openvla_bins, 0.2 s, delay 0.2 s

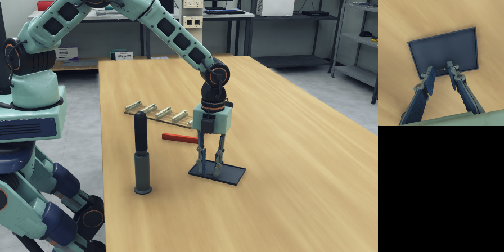R 60 118 1094, -2 92 40, 94 16 -31, 31. Base. Camera 1330, 2 -92 -40

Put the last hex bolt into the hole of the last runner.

128 130 129 128 128 128 57 128 128 128
